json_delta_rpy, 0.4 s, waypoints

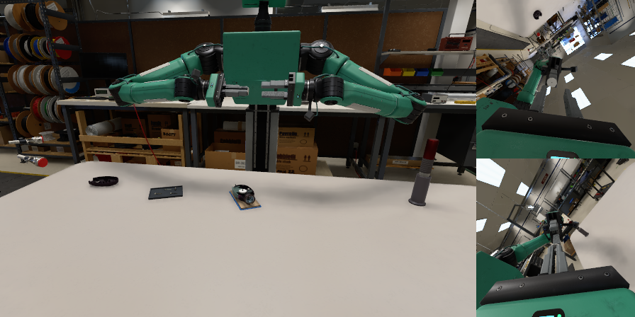R 424 -26 1108, 0 100 -1, 71 -1 -70, 5. L 431 45 1113, 0 -100 0, 71 0 71, 35. Base. Camera 1291 103 1170, -93 -16 -33, -17 99 0

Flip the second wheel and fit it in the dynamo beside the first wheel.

{"right": {"position": {"x": 3.4, "y": 15.1, "z": 11.8}, "rotation": {"roll": 0.7, "pitch": 0.4, "yaw": -0.1}, "grip": 0.00}, "left": {"position": {"x": -0.2, "y": -9.7, "z": 0.4}}, "base": {"forward": -0.1, "left": 0.1, "turn_left": 0.0}}
